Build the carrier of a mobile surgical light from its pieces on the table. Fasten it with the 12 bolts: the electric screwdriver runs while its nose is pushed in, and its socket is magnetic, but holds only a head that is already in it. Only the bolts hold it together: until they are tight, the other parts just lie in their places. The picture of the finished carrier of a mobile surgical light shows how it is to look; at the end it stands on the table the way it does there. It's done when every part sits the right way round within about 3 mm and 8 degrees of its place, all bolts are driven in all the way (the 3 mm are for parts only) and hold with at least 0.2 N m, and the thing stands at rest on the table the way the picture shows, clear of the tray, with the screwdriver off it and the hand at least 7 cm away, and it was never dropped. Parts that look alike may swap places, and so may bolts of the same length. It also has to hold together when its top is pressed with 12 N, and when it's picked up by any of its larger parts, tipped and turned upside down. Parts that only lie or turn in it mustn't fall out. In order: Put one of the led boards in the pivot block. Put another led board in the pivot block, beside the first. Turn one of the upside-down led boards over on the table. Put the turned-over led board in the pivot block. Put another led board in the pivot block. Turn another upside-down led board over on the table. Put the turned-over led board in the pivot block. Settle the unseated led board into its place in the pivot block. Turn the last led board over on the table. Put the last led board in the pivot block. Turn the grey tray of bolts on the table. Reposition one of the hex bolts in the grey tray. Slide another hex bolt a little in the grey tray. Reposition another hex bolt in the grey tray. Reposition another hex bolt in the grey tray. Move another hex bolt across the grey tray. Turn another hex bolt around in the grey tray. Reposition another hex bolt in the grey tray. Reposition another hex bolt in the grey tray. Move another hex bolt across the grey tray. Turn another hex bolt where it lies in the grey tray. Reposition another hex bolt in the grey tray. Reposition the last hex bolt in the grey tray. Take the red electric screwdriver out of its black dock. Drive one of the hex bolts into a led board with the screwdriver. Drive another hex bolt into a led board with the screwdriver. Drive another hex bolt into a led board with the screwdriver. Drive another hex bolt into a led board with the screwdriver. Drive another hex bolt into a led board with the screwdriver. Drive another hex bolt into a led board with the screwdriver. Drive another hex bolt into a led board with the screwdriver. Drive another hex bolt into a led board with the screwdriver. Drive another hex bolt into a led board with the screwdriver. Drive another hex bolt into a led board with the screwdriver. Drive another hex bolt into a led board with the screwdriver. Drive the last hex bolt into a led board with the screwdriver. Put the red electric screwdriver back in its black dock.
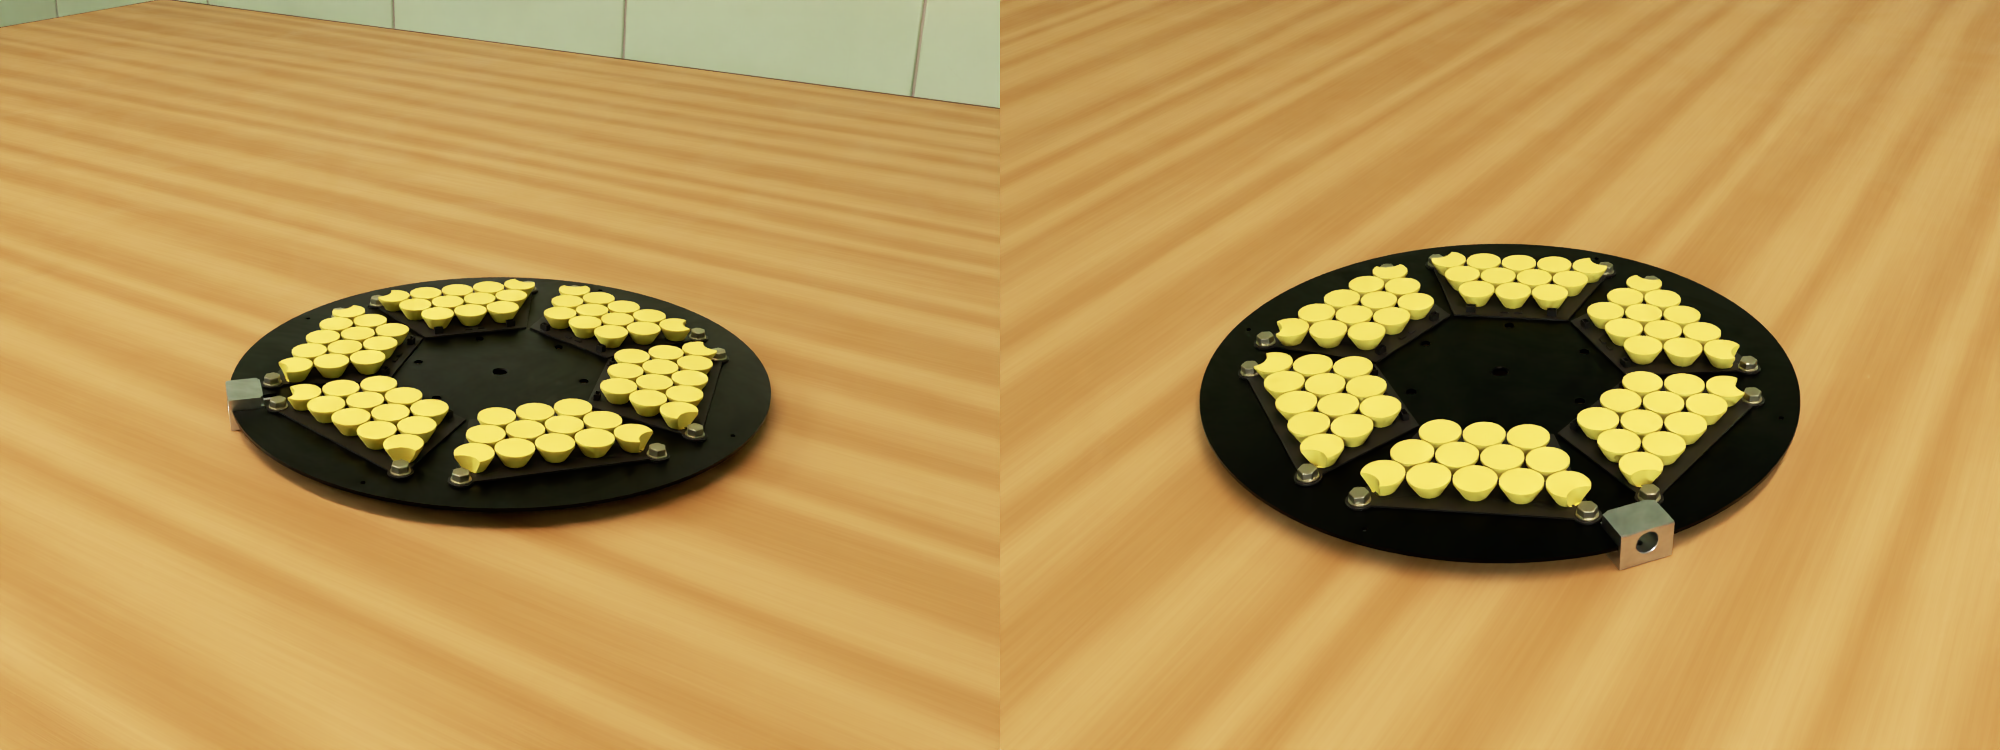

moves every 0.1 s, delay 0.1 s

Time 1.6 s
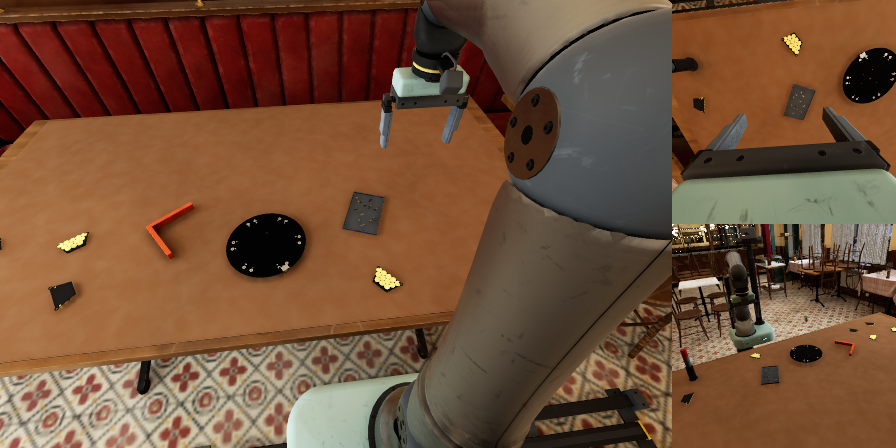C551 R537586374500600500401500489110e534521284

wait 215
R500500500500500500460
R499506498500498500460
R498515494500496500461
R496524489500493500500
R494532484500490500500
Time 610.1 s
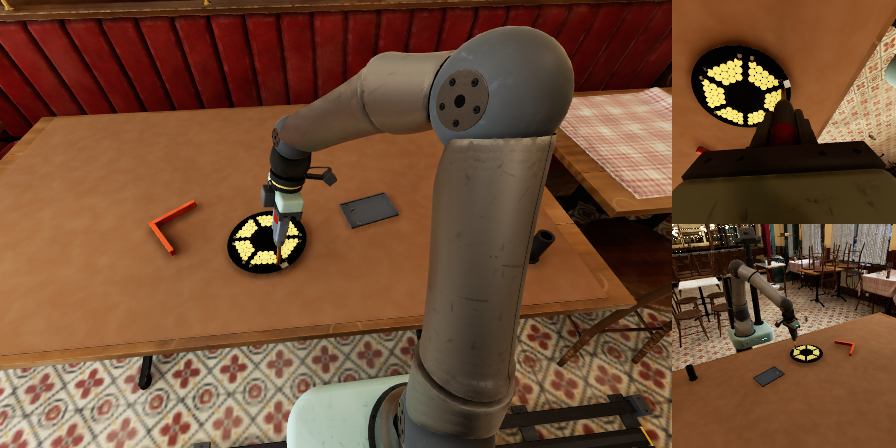C551 R469635358471593478536489407030e535532314

R508503505495500509500
R505502503496500505500
R501497501498500502500
R500492500
R500489500
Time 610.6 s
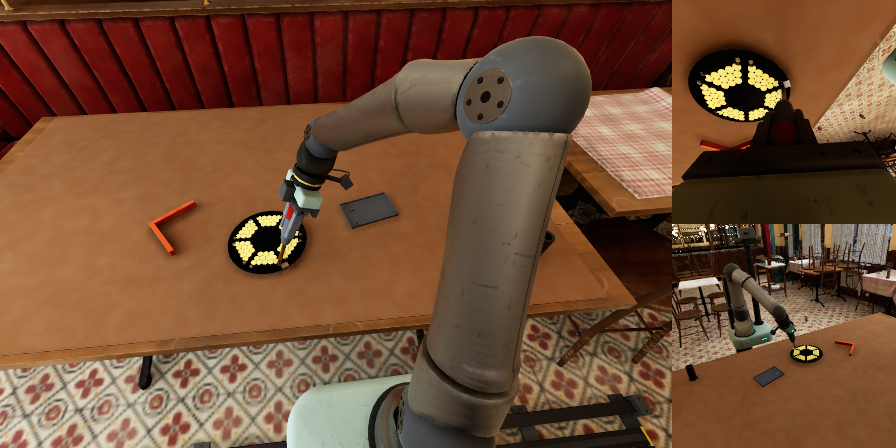C551 R472635360461588472537487408030e540534316

R500488500
R500490500
hold
hold
hold
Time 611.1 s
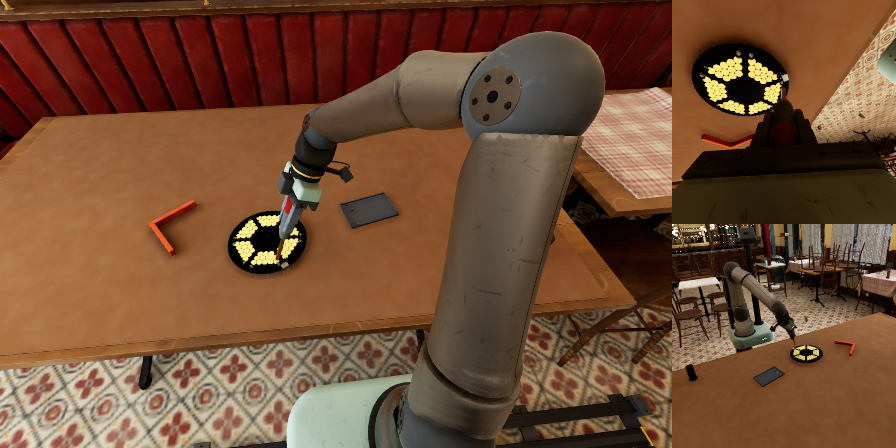C551 R472630360461588472536487408030e540533314

hold
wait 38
R501496500
R502488501501501498500
R503484504503502494500
R504488507505503488500
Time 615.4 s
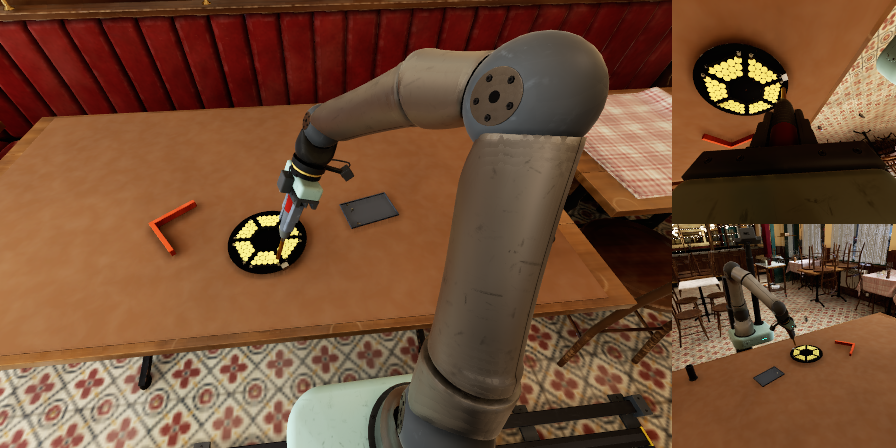C551 R472627360463589474535487407030e538531311

R506494510506504484500
R506496510507504483500
R505498511507505483500
R504499511507505482500
R504500512506504482500
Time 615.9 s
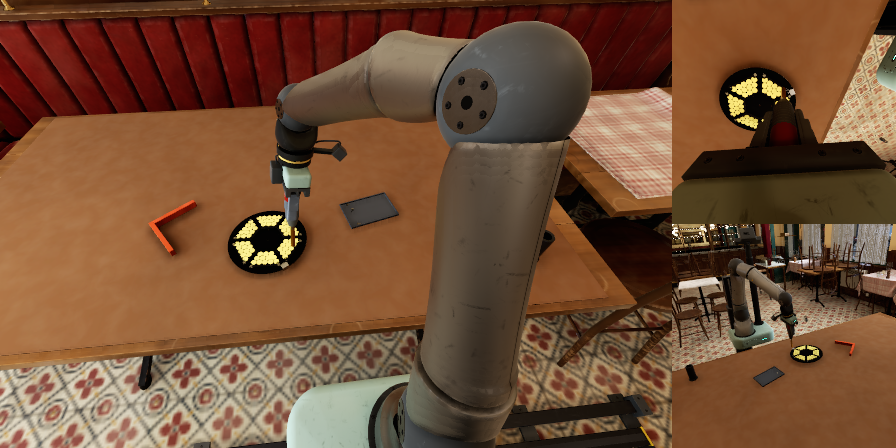C551 R475625366490599487524490403030e529530309

R505502511505504482500
R505504512505504482500
R505504513505504482500
R505506514504505482500
R505508515504505482500
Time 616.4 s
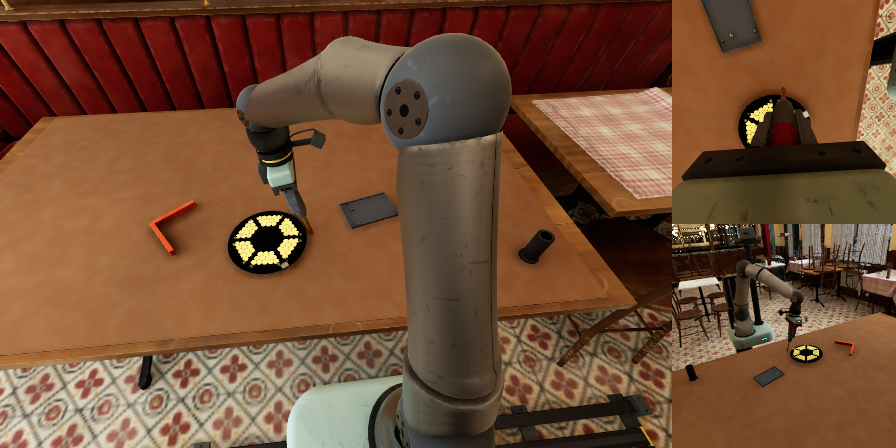C551 R478626372524597496513493401030e518535315

R505509515504504481500
R506509515503504481500
R507510516502504482500
R508511518502504482500
R508512518502504482500
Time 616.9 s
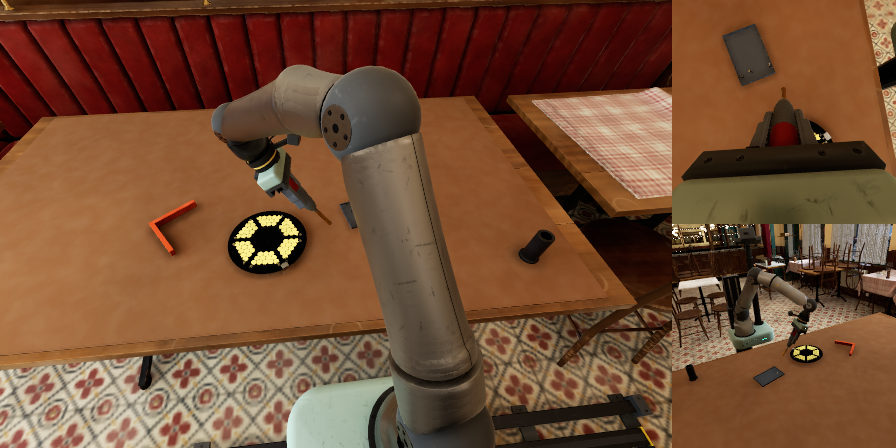C551 R481632381556583498502496400030e504547326

R509513518502504482500
R510513519501504481500
R511513520501504481500
R512515520501504482500
R513517519500504482500
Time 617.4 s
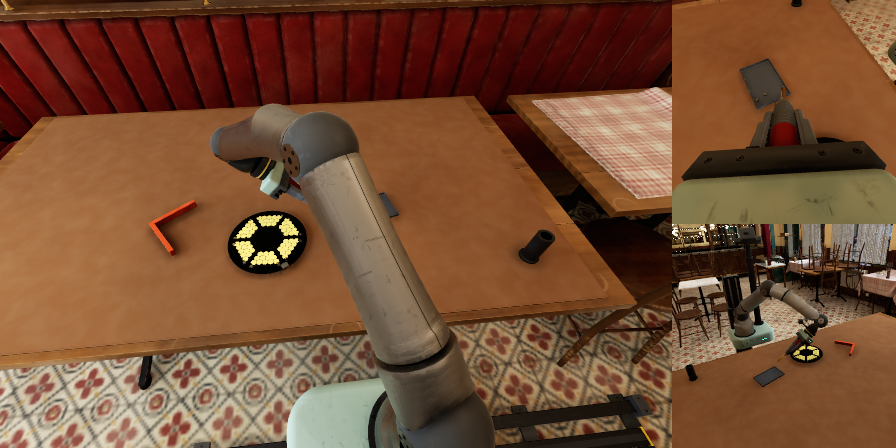C551 R486639392581559494493500400030e491567336

R511520515499504485500
R507522508500502491500
R504517503
R501508501
R500502500500500500500
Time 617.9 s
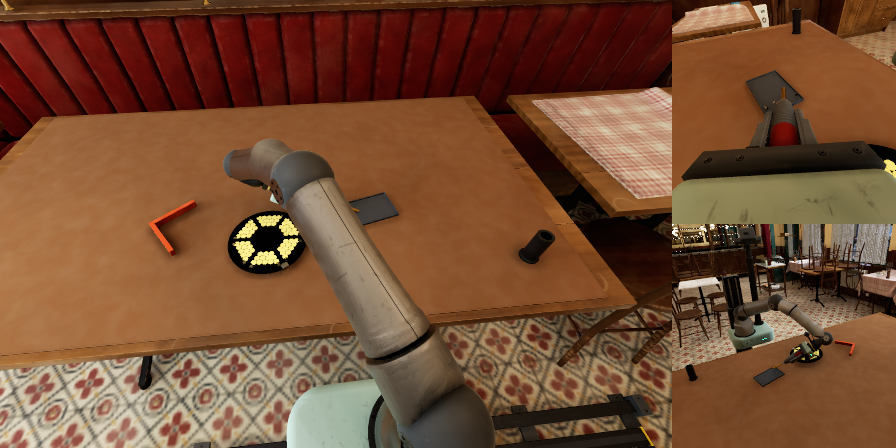C551 R490649398590543490488501401030e487582341

R500500500
hold
hold
hold
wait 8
R499499499500498499500
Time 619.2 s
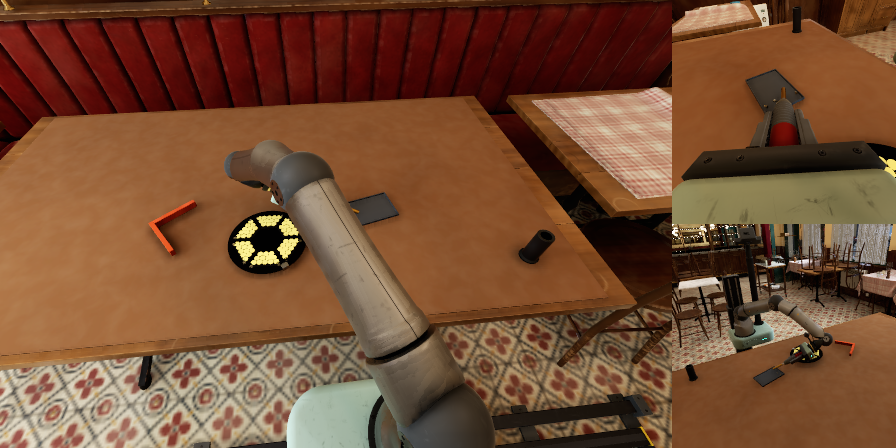C551 R490650398590543490488501401030e487582341

R498499495500492499500
R497499491500486500500
R498498488500483500500
R499498487500482500500
R499498487500481500500
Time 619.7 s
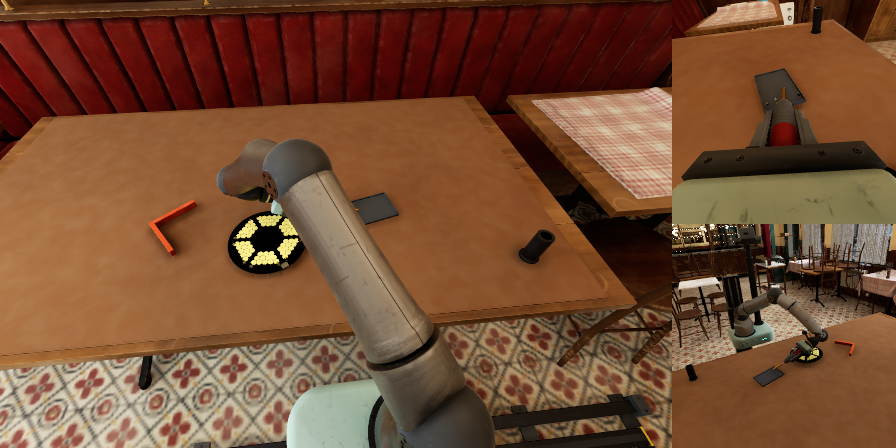C551 R490649393590542513514501401030e486569334

R500498487500481500500
R502497487499482500500e509473484
R503497488499481500500
R505499489500481500500
R506499489500481500500
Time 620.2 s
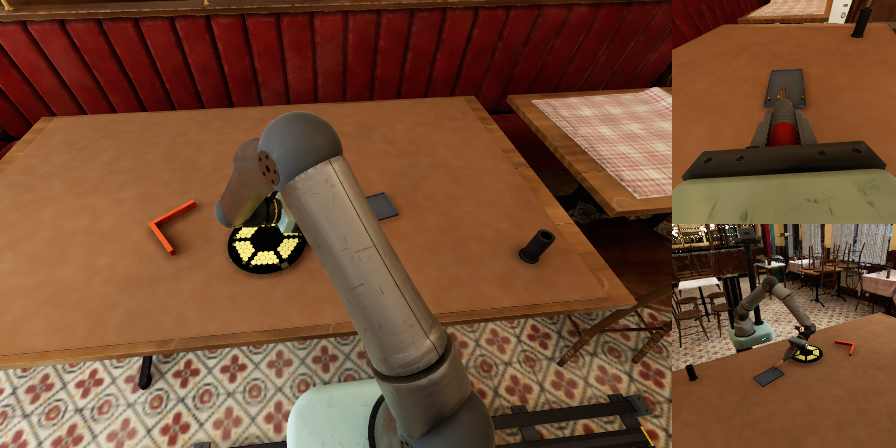C551 R491649386578542545550501413030e490554324

R507499490500482500500
R508499491500483500500
R507502493500486500500
R505503495500490500500
R502502497
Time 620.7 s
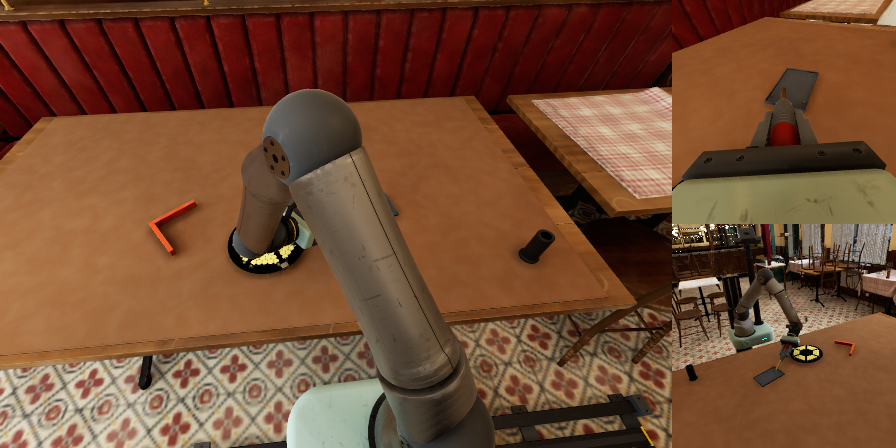C551 R495649382562542566573501431030e494546318

hold
hold
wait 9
R500500500
R497500502
R492501505
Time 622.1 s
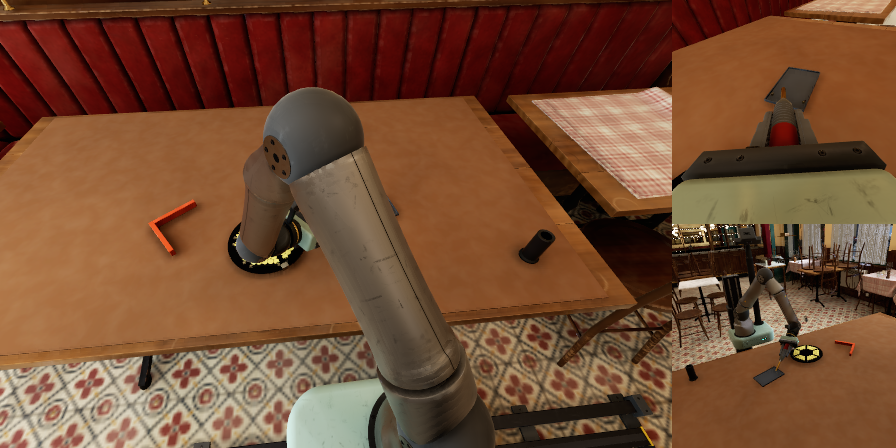C551 R495650382561543566573501432030e494546318

R488503508
R486505510500499500500
R489506509
R496507506
R503505504
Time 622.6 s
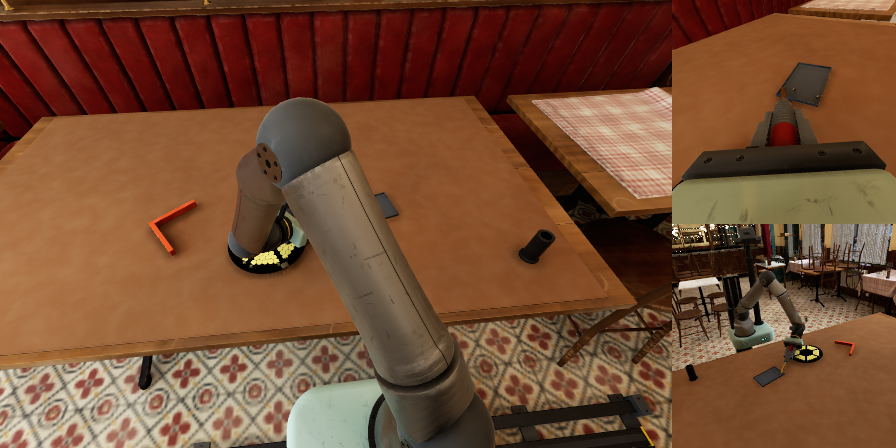C551 R490653386561543567574501432030e491550321

R509501503
R512499504
R513499505
R514499504
R514499504
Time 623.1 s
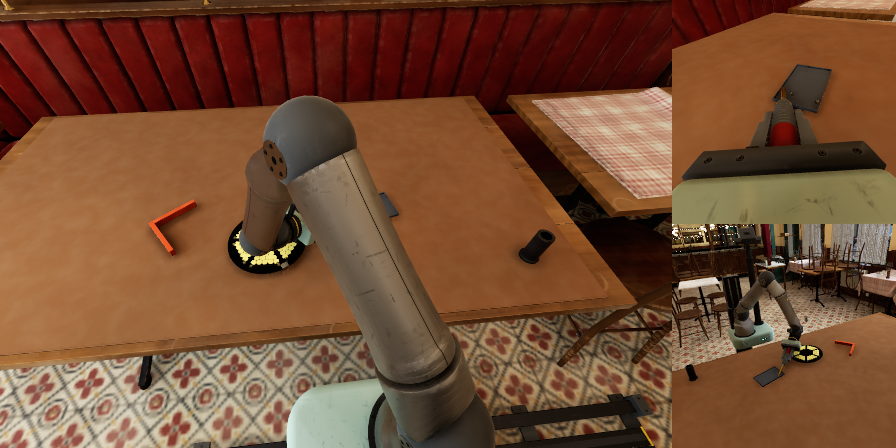C551 R496653389561543567574501432030e494549322

R514500505
R514500505
R514499505
R514499505
R514500506
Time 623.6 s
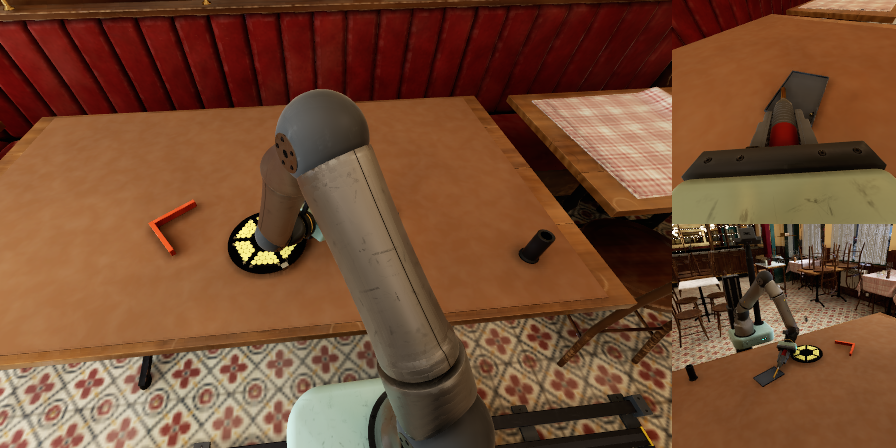C551 R504653392561543567574501432030e497548323

R514499505
R514499505
R513499505
R513500506
R513500505
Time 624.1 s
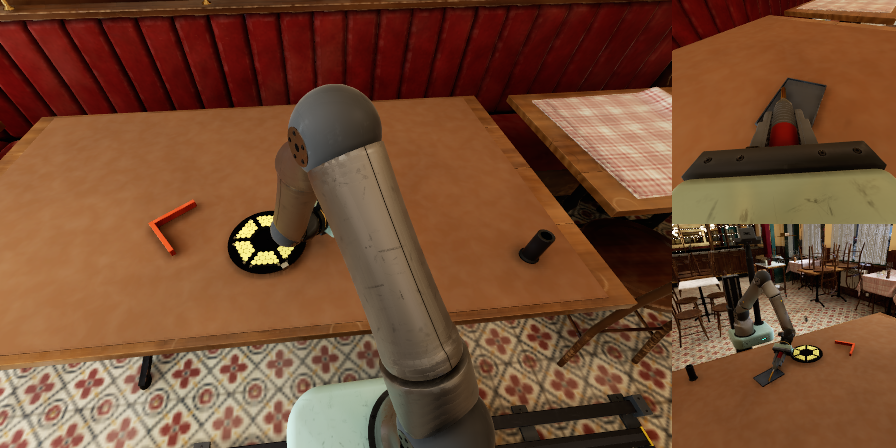C551 R511653395561543567574501432030e500548324

R514500504
R514499504
R507499505500503499500
R496500504500507499500
R490501505500509500500
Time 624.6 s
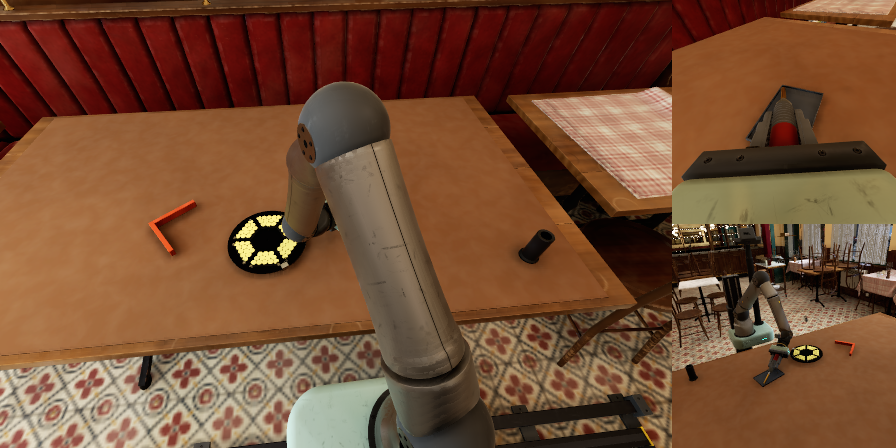C551 R515653397565542564570501429030e501549326

R492501507500509500500
R496501507500506500500
R499501503
R502501501
R505501502
